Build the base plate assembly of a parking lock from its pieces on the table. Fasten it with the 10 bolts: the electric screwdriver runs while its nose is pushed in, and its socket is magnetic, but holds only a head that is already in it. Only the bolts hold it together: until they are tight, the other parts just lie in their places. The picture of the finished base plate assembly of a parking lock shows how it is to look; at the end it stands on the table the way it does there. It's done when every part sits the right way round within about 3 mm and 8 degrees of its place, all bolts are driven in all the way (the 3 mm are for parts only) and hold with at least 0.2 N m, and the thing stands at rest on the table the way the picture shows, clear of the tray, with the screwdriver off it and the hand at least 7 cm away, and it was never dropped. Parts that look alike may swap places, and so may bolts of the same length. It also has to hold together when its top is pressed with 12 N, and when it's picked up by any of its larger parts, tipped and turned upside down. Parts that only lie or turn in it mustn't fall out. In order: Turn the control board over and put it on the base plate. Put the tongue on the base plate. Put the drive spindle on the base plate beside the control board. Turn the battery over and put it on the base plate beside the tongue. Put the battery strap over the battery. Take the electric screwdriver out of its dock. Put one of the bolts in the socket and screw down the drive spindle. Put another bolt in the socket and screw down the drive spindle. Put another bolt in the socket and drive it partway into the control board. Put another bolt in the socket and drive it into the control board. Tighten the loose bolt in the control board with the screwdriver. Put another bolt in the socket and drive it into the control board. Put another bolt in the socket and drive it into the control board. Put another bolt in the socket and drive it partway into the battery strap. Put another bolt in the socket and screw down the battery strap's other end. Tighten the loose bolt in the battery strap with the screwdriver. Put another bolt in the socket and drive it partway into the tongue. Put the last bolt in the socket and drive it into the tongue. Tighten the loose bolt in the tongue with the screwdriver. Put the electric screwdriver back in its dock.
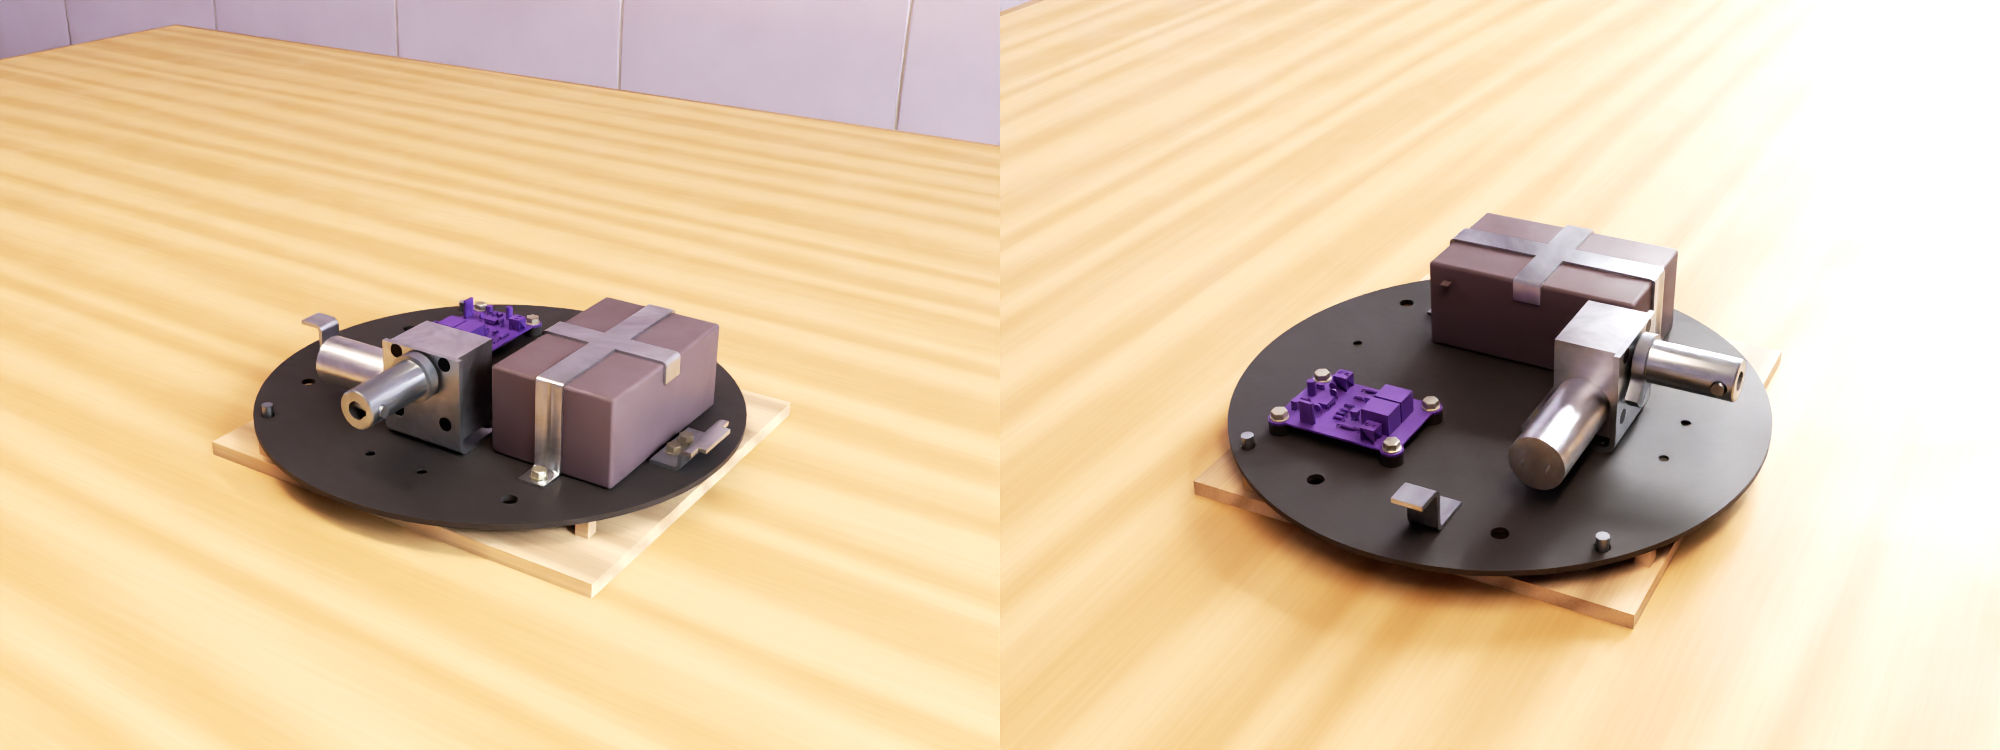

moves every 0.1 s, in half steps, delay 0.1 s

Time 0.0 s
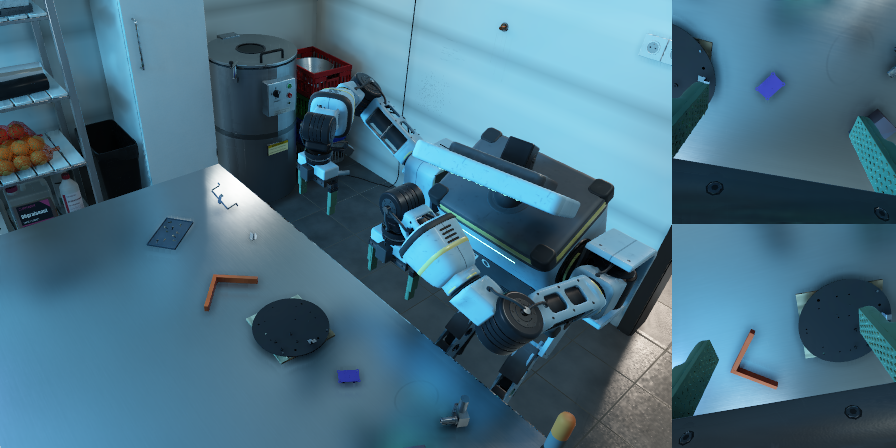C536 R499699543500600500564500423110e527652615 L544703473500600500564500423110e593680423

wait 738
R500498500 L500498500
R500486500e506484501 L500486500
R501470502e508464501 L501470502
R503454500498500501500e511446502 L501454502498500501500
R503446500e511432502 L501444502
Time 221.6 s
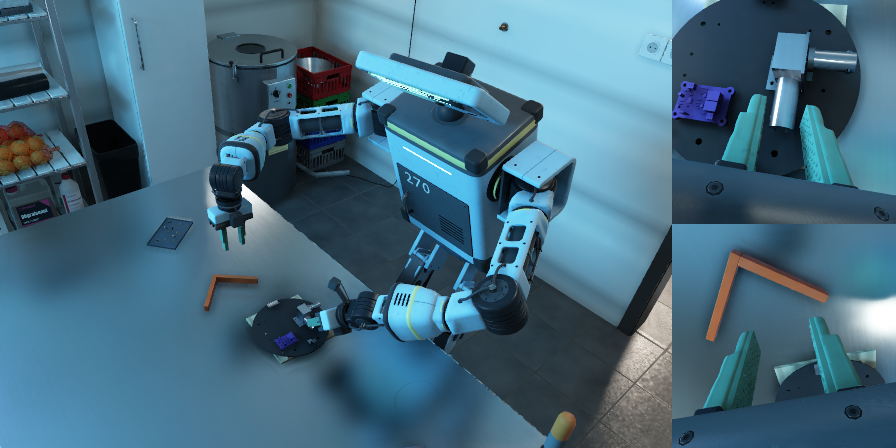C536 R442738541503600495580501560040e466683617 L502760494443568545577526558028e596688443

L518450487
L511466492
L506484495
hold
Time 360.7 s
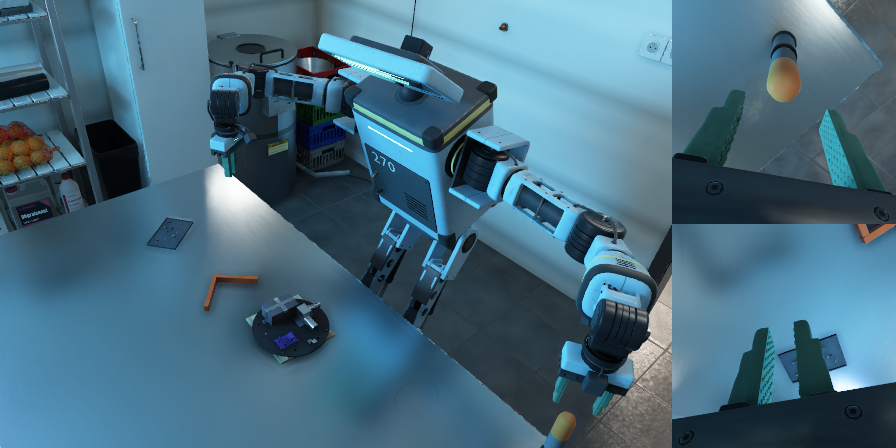C536 R436703580500600499465500406017e444663656 L625707399500600501594500465060e648665471

L498564501
L498564501
L496564501
L496562501
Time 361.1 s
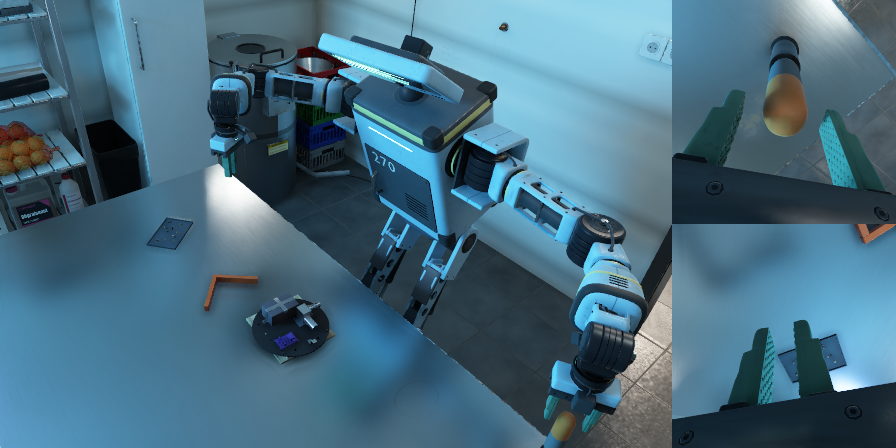C536 R436703580500600499465500406017e444663656 L625723399500600501594500465060e649667472

L497558500498500501500
L501548502
L502534503
L501520502
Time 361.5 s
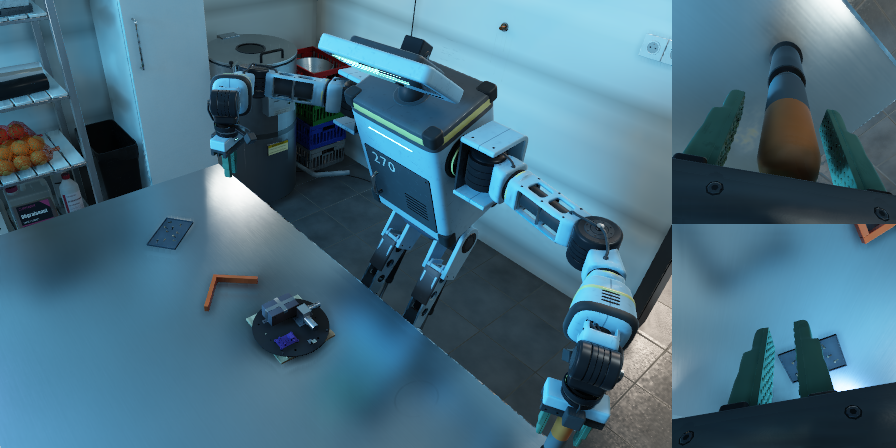C536 R436703580500600499465500406017e444663656 L625735399500600500594500465060e649669472

L502512499
hold
L500502500
L500500500500500500460
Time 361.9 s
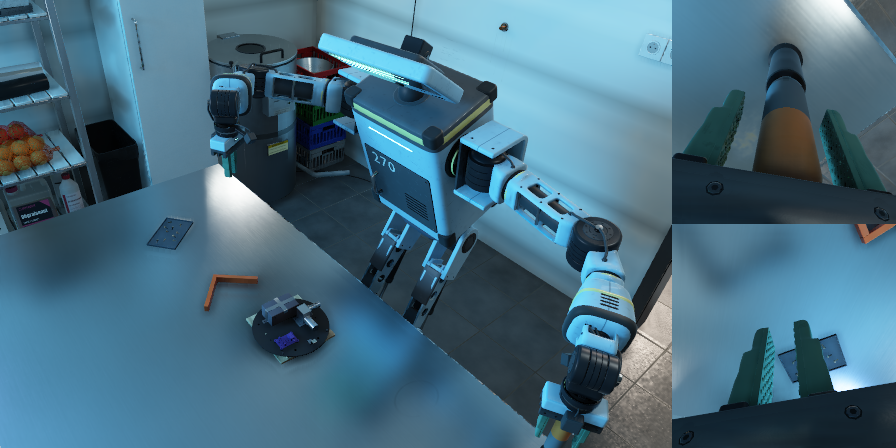C536 R436703580500600499465500406017e444663656 L625737399500600500594500465060e649670472

L500500500500500500460
L500500500500500500460
L500500500500500500460
hold
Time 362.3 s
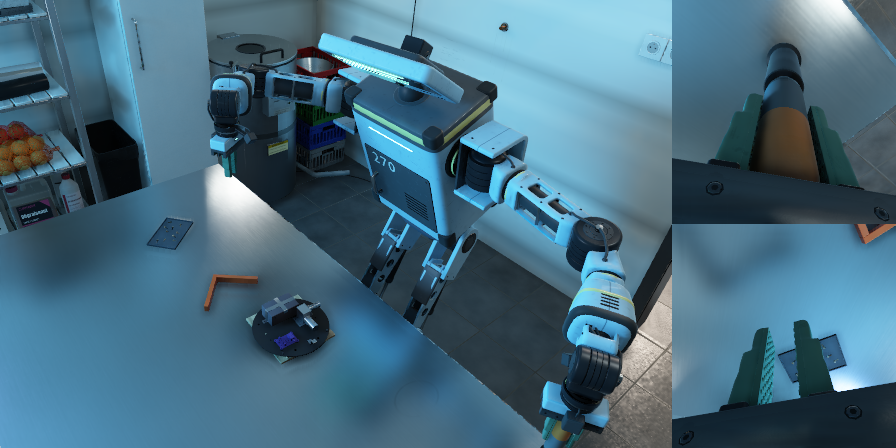C536 R436703580500600499466500406017e444663656 L626737399500600500594500465034e649670472

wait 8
L497498502
L498490501
L498478501
L498458501
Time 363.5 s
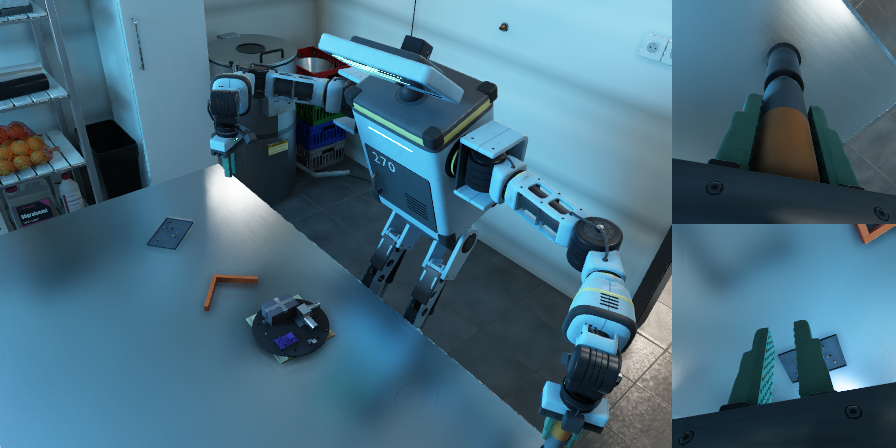C536 R436703580500600500465500406017e444663656 L625736399500600500594500465034e649670472

L500438500
L501424502
L501418502
L500416500
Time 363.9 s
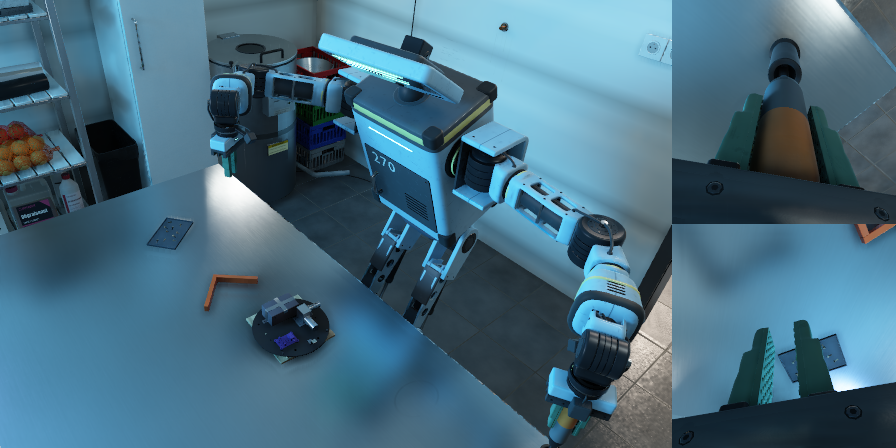C536 R436703580500600499465500406017e444663656 L625724400500600500594500465034e650668473

L498420501
L497430500
L497442500
L499458498
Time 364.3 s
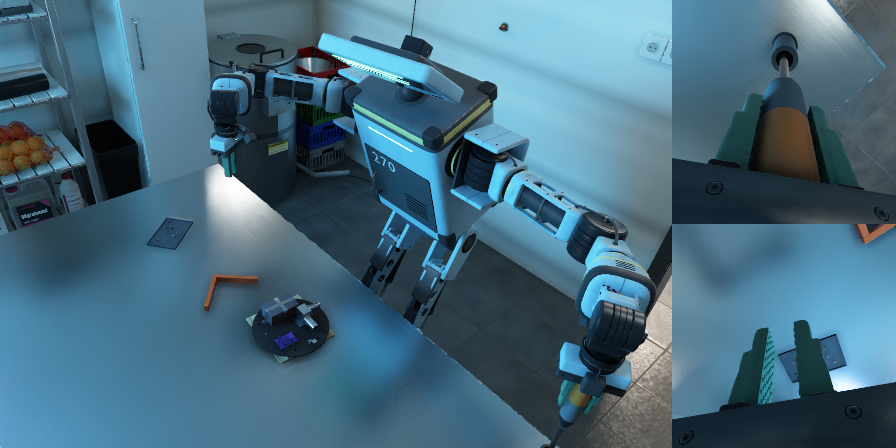C536 R436703580500600499465500406017e444663656 L625708400500600500594500465034e649666472

L500474500
L500488500
hold
hold
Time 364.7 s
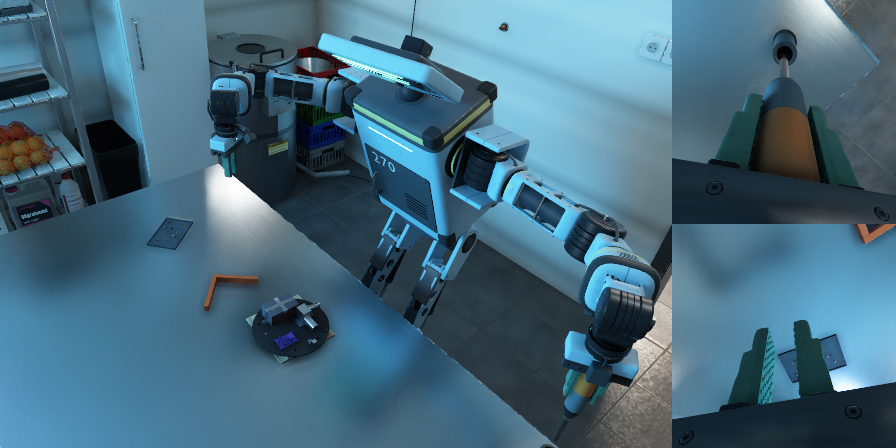C536 R436703580500600499466500406017e444663656 L625702399500600500594500465034e648665471

L498498501
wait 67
B500499500
B500495500
B500489500
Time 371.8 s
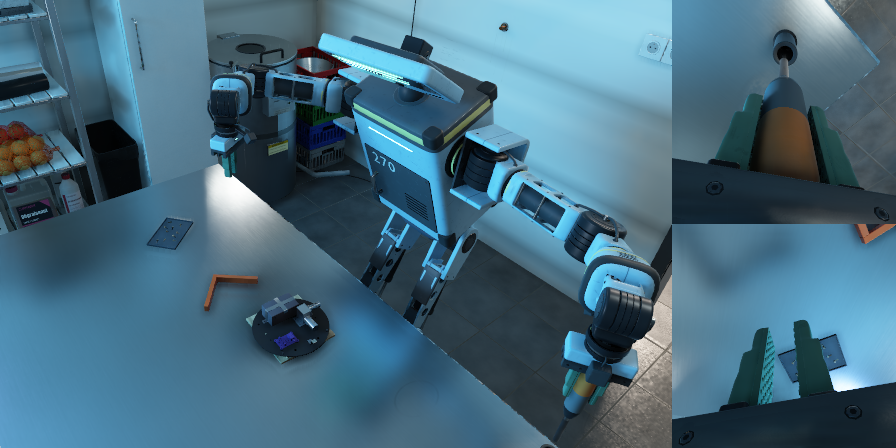C536 R436703580500600499465500406017e444663656 L625702399500600500594500465034e648665471

B500482500
B500475500
B500470500
B500468500
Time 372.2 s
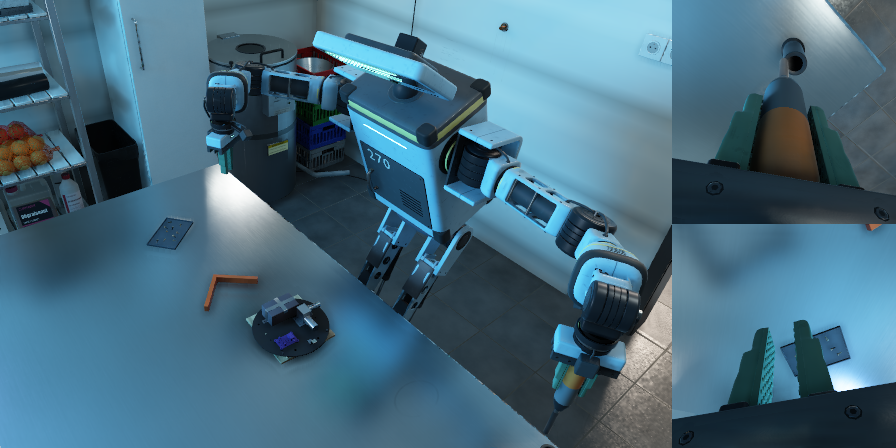C536 R433703584500600500466500406017e439663661 L622702404500600500594501465034e643665477

B500467500
B500467500
B501469500
B501472500
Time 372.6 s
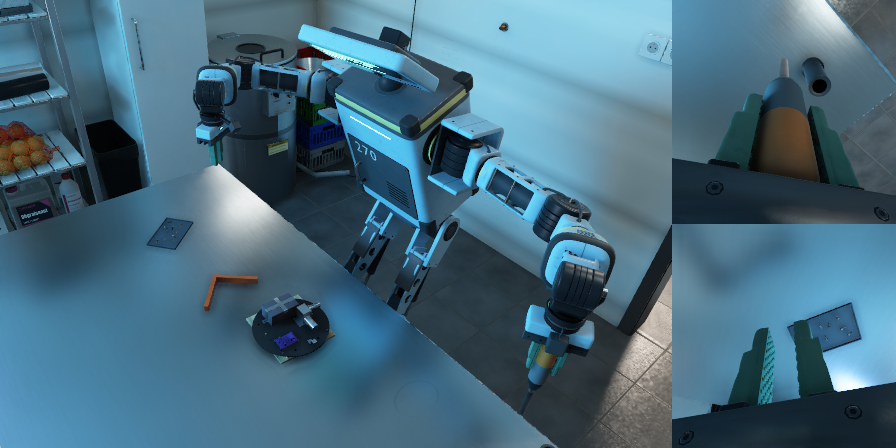C536 R422703597500600499465500406017e430663672 L611702416500600500594500465034e634665488

B500477500
B500484500
B500491500
hold
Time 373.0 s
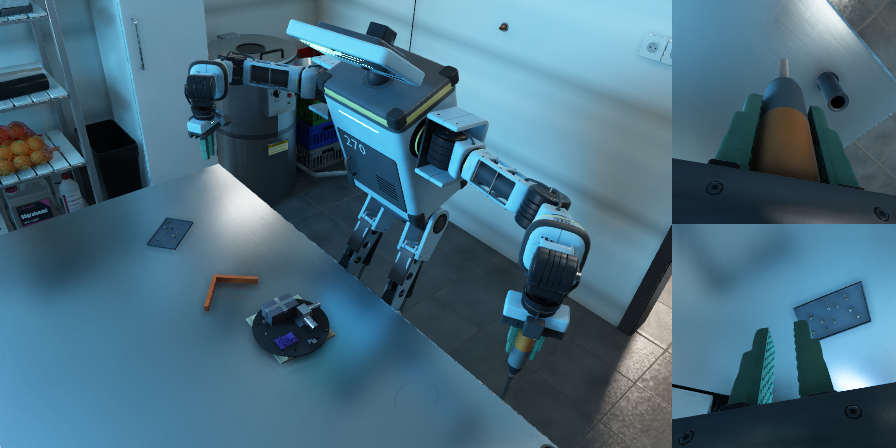C536 R415704605500600499465499406017e423663680 L604701424500600500594500465034e627665496

hold
hold
hold
hold
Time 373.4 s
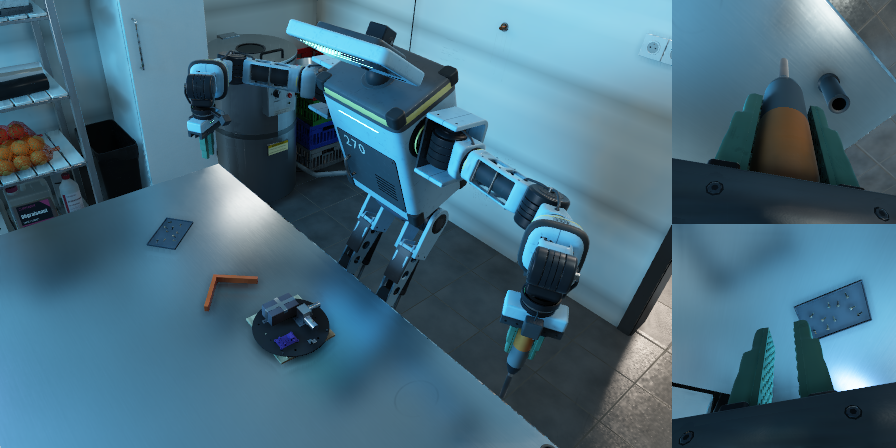C536 R415703605500600500466500406017e423663680 L604702424500600500594500465034e627665496

hold
hold
hold
hold
hold
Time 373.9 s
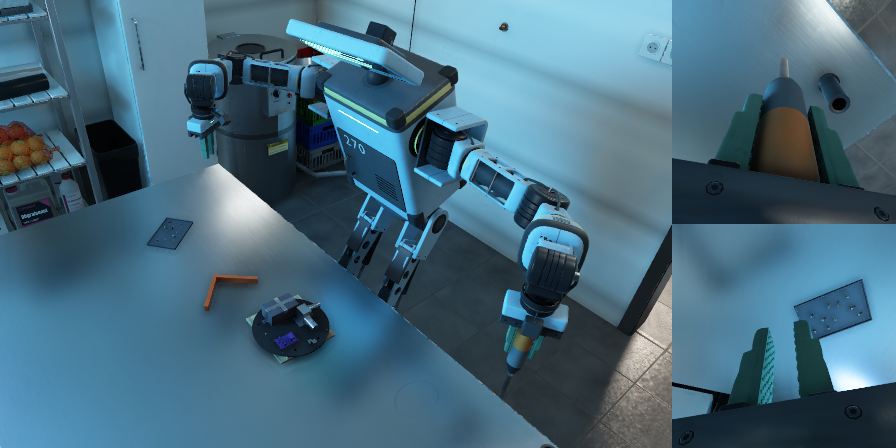C536 R415703605500600499465500406017e422663680 L604702424500600500594500465034e627665496

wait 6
R496508501500494500500
R490518500500484500540
R478536501500470500540
R468554501500454500540
